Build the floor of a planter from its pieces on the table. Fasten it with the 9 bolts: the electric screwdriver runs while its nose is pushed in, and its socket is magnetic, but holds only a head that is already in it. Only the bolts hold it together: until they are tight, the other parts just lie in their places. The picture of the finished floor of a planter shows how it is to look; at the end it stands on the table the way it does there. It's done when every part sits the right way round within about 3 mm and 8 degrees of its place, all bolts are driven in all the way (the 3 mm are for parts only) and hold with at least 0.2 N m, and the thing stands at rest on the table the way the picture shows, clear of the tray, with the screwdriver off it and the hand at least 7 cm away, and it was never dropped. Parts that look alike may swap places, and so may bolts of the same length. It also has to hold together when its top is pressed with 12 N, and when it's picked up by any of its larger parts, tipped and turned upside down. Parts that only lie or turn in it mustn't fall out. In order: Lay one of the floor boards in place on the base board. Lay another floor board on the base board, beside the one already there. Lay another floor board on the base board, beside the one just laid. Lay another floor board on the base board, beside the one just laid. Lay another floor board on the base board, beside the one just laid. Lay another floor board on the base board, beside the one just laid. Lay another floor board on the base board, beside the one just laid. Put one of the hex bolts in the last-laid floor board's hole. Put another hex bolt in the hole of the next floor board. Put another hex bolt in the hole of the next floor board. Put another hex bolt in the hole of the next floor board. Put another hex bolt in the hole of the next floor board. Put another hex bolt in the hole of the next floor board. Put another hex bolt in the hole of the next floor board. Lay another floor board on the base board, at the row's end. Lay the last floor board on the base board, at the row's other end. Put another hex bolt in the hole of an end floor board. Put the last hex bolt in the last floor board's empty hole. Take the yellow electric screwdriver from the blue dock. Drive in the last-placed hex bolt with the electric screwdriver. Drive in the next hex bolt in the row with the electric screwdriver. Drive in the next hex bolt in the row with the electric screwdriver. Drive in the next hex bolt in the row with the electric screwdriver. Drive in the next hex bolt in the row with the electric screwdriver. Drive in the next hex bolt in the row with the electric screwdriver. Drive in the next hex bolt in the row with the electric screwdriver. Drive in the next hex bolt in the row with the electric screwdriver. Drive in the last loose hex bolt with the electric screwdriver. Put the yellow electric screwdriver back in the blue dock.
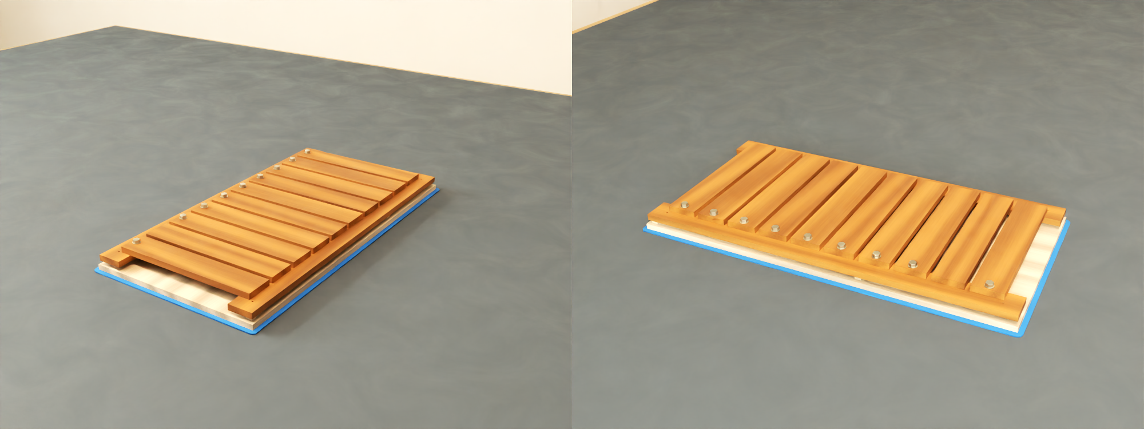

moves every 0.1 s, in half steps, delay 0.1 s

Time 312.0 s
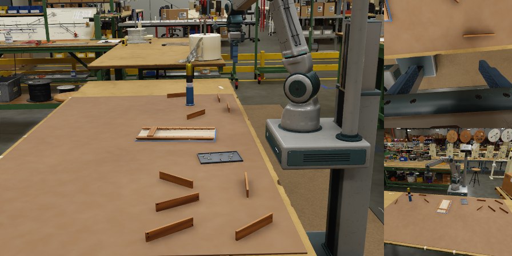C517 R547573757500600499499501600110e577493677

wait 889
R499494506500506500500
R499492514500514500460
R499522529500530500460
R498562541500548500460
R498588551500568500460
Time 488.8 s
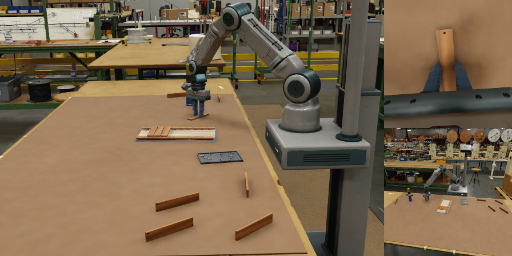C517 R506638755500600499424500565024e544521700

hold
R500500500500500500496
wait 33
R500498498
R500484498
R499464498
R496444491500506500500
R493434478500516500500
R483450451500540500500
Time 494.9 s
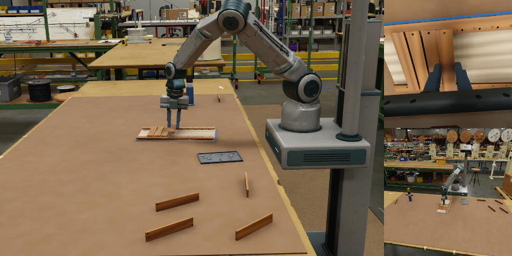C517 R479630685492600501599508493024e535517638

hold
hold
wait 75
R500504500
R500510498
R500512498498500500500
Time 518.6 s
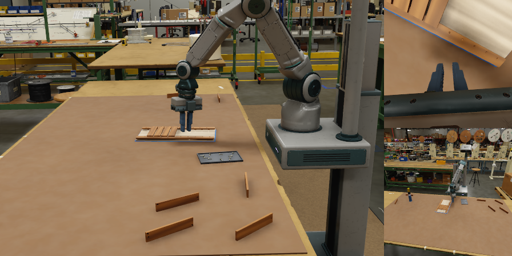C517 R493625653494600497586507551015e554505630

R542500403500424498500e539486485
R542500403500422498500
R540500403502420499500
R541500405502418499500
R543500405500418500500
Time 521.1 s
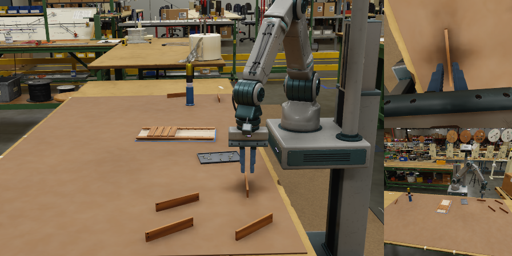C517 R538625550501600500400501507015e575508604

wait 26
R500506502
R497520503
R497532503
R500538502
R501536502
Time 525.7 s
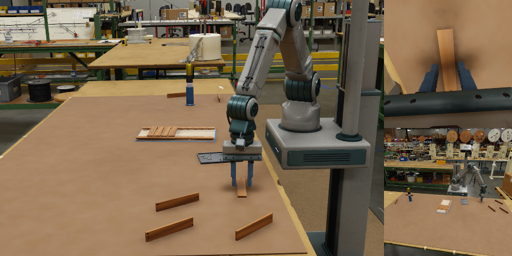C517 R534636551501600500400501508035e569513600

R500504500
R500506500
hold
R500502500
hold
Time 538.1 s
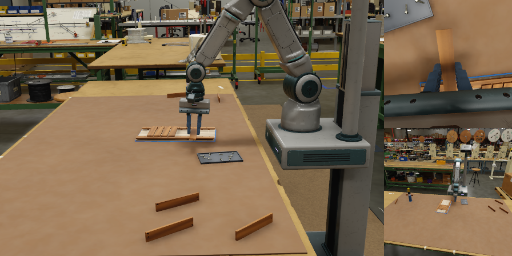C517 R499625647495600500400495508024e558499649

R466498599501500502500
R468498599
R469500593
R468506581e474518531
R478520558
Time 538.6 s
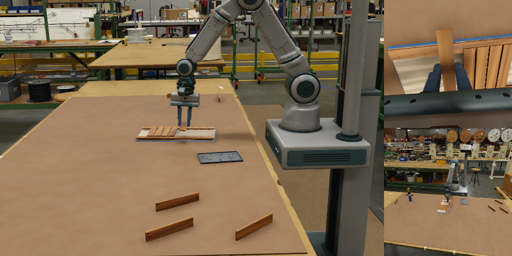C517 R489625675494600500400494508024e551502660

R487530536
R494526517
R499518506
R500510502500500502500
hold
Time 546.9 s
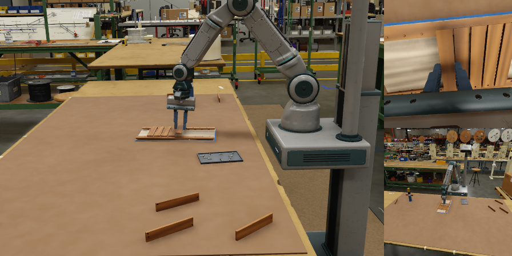C517 R486631684493600500401493508024e545507665

R500512500
R500508498
hold
R500502502
hold
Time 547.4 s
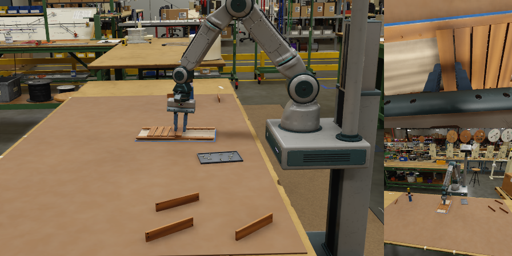C517 R486633684493600501401493508024e544508665

hold
hold
R500500500
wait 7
R500500500500500500515
R500500500500500500506
hold
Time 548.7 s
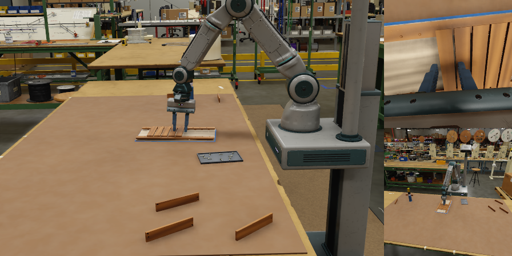C517 R486634684493600501401493508039e543508665

hold
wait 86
R500492500
R500476500
R500460500500510500500
R500452502500530498500
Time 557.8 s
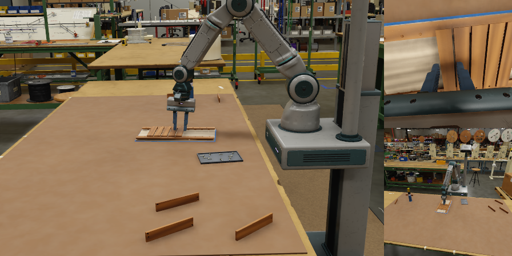C517 R486631684493600501401493508030e545507665

R497456503499552498500
R497470503499572498500
R497482505499584498500
R499486506497588495500e488506464
R499488504497590497500
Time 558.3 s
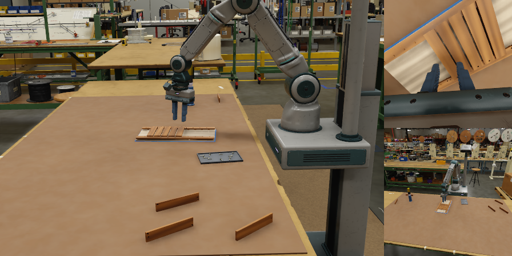C517 R485622685495600503417495556030e548504658

R498488501497590497500
R498488501497588497500
R495488503496586499500
R495488503498578500500
R498488501498566500500
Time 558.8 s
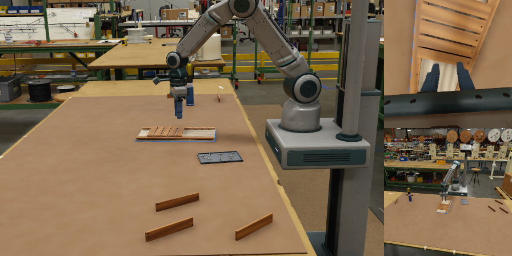C517 R484619686499600501483499599030e545506651

R498490501498550500500
R498492501498532501500
R498494501498516500500
R500494502500508500500
hold
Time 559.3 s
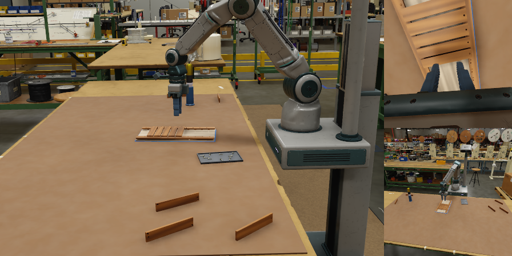C517 R483616686499600499523501597030e545507649

hold
hold
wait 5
R498498500
R498490500e498492493
R500476500e498480493
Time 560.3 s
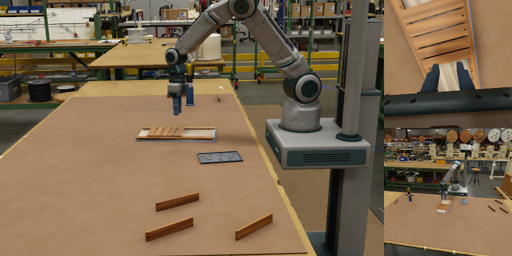C517 R483616687499600499524501597030e545507649

R500464500e499464498
R500456500e500454502
R500446500e498444500
R500438498e498438500
R500432498e496428499
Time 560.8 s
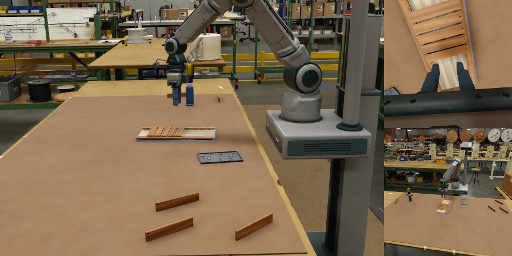C517 R483606687499600499524501597030e545497648

R502430500e492420500
R500428502e488412499
R500426500e482406500
R500428500e476402498
R500436500e470400497
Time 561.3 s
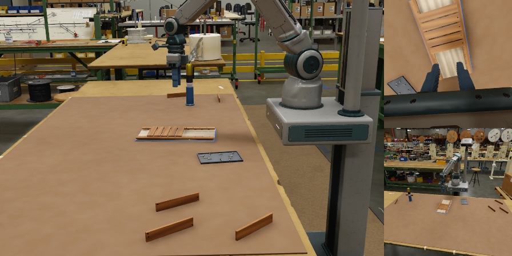C517 R483587686499600499524501597030e548482648

R500444500e466400498
R500452500e464404497
R502460500e462412497
R502472500e462424497
R500486500e466440498
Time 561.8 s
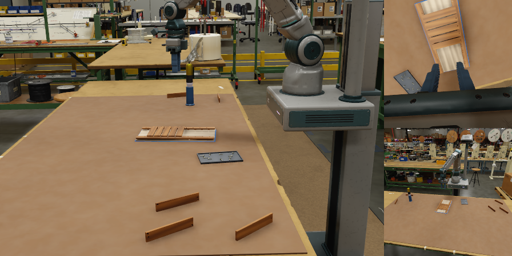C517 R483573687499600499524501597030e549469648

R500496500e469456499
Re478470499
hold
hold
hold
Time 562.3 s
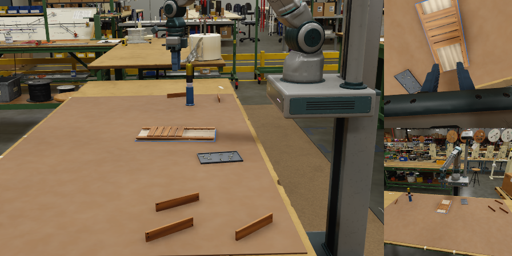C517 R483571687499600499524501597030e544462648

hold
hold
hold
B500500502
R498498493500498500500 B500500508
R496498483500496500500 B500500517
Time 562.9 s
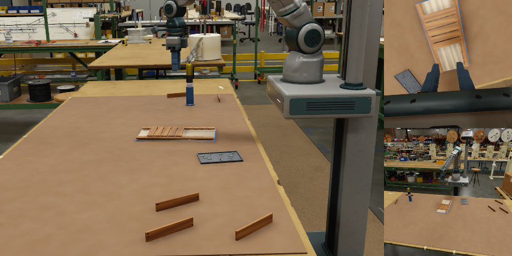C517 R483571687499600499524501597030e545462648

R495500470500494500500 B500500527
R494500464500492500500 B500500535
R494500464500492500500 B500500542
R496498466500494500500 B500500549
R499500469500494500500 B500500555
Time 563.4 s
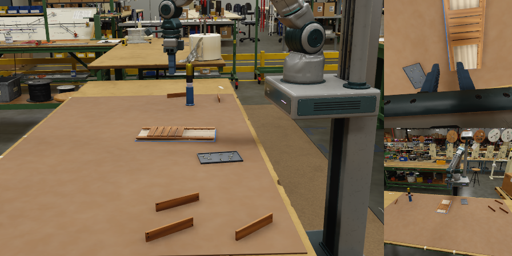C517 R480571663499600499507501600030e547461639

R501500469500494500500 B500500562
R501500469500494500500 B500500567
R503498472500494500500 B500500573
R504500474500494500500 B500500577
R505500479500494500500 B500500581
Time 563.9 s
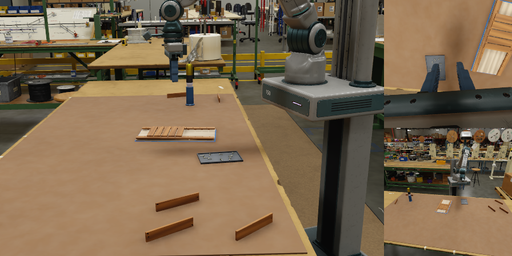C517 R484571623500600499478501597030e555461621

R506500483500496500500 B500500584
R505498487500498500500 B500500586
R507500489500498500500 B500500587
R504500493 B500500587
R503500497 B500500586
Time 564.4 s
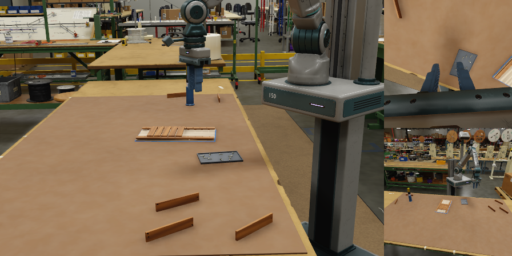C517 R503571581500600499446501584030e570461603

R500498500 B500500585
R497498503 B500500583
R494500507 B500500579
R492500508500502500500 B500500575
R489500512500504500500 B500500570
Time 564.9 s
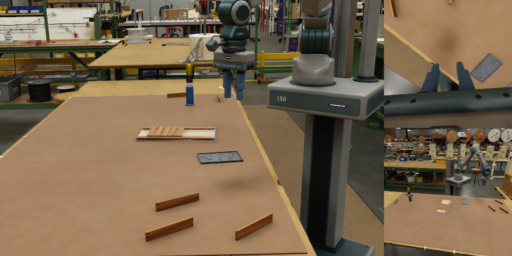C517 R527571553500600499426501567030e588461592

R485500513500504500500 B500500565
R480500514500504500500 B500500558
R478500515500506500500 B500500552
R476500515500506500500 B500500545
R473500516500506500500 B500500537
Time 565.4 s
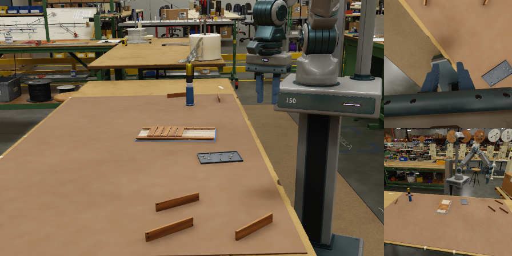C517 R550571538500600499414501551030e601461587

R472500516500508500500 B500500528
R469500517500508500500 B500500520
R467500517500508500500e490504498 B500500512
R467500517500508500500 B502500505
R472500516500506500500 B511500501
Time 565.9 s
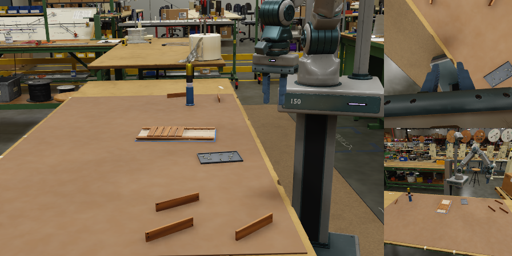C517 R552571536500600499413501549030e605462586

R476500513500504500500 B525500500
R485502505500504500500 B540500499
R492502498 B551500500
B557500500
B558500501
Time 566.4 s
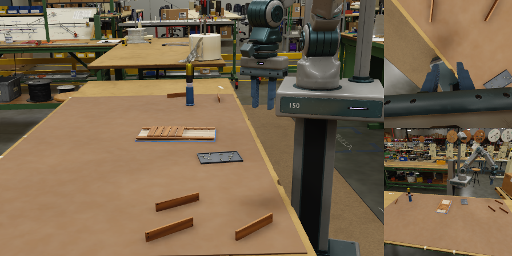C517 R542571522500600499415501552030e598462572

B554500500
B544500500
B531500500
B515500501
R501498504
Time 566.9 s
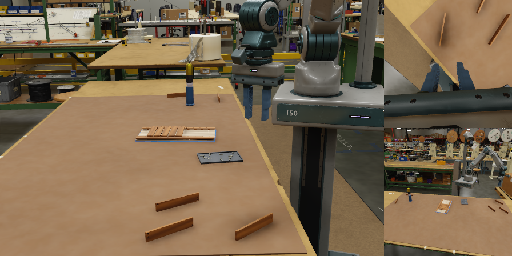C517 R536571500500600499415501552030e591462547

hold
hold
hold
hold
hold
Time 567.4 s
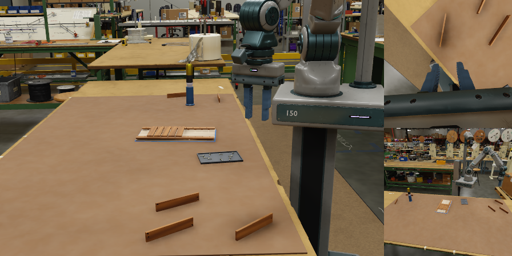C517 R536571499500600499415501552030e591462547

hold
hold
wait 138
R500496500
R499490498500502500485
R498510491500504500500
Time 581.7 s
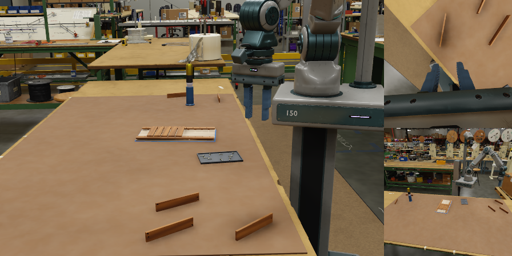C517 R536571499500600499415501552030e591462547

R499552487500508500500
R500584484500512500500
R496596483500514500500
R496596483500516500500
R494596482500518500500
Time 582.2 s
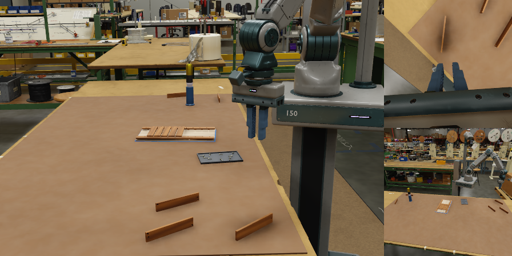C517 R535584496500600499419501559015e588469538

R494596482498518500500
R496596483498518500500e481566452
R495592485500516502500
R497588485500514502500
R497576485498510500500
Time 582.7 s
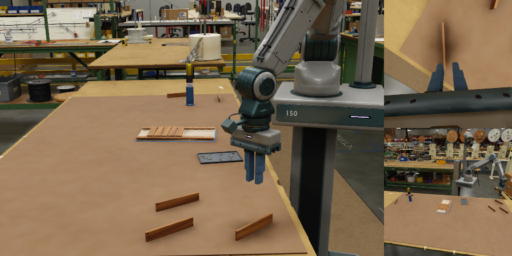C517 R534610491500600500430501571015e583486525

R496562489498506500500
R498542489
R502526492
R501512496
hold
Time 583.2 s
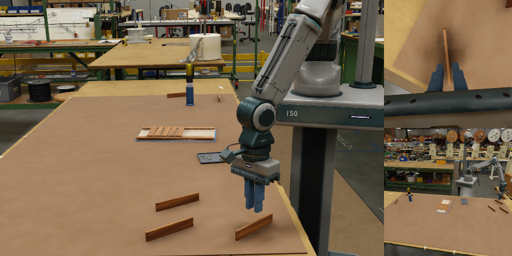C517 R534624488500600499433501574015e579497520

hold
R500500500
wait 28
R502512500
R502526500500502500500
R501536502
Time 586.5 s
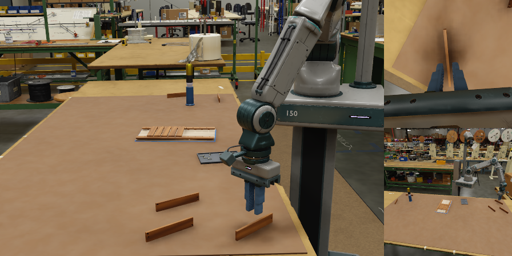C517 R534626488500600499433501574015e579498519

R501538502
R502532500
R500522500
R498512501
R497504505
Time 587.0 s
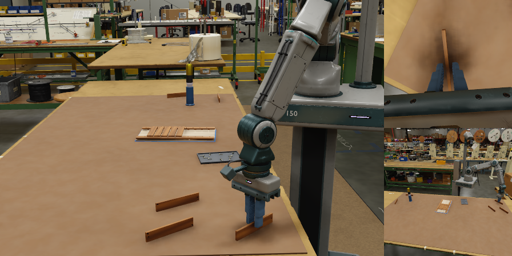C517 R534634488500600499434501575015e576504517

R496500507
R494500507
R494500507
R494500507500500500504
R497500505
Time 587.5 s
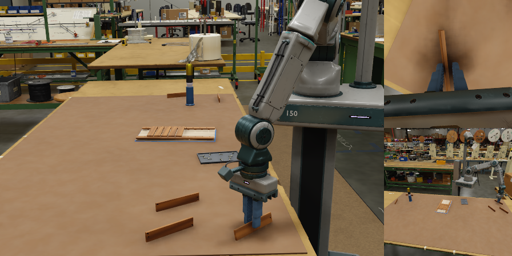C517 R533635490500600499434501575015e575504518

R497500503500500500512
hold
R497502503500500500508
R498504501
R500506502500500500507
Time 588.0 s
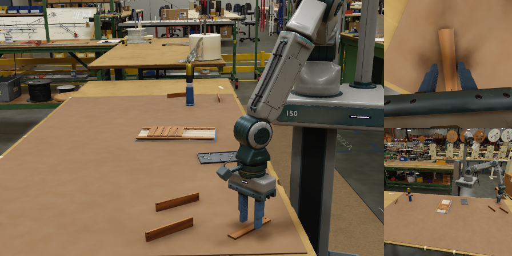C517 R532635491500600499434501575035e574504518

R500506500
R500506502
R498506500
R500506500
R500504500
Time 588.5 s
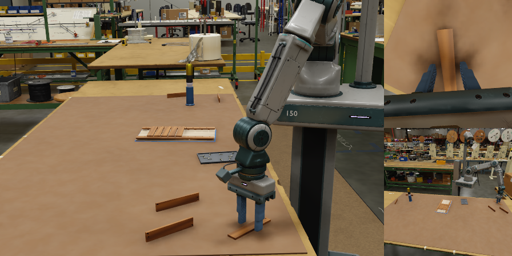C517 R532637491500600499434501575042e573505518

R500504502
R500502500
hold
hold
hold
